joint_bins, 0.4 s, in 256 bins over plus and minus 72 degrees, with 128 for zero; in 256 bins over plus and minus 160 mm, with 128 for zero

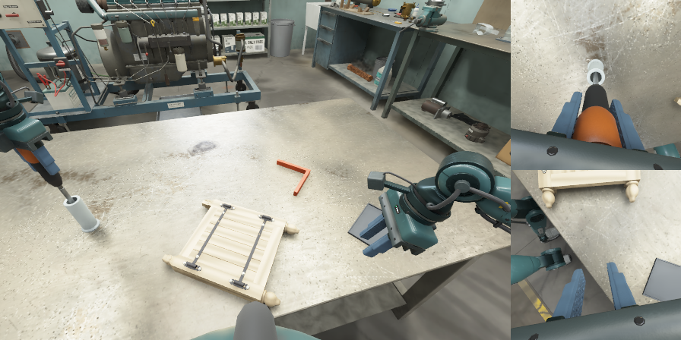R joints 34 64 -39 123 -98 83 -33, 376 -231 159, 6 34 -94, 98 -18 0, 30. L joints 90 60 -86 63 -92 92 -12, 528 490 232, 2 0 -100, -26 -97 0, 37. Torso joints 407. Base. Head 0 41. Camera 114 0 584, 75 0 -66, 0 -100 0

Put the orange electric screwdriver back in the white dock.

128 128 128 128 128 128 128 70 120 128 127 127 128 119 128 63 128 128 128 128 128 128
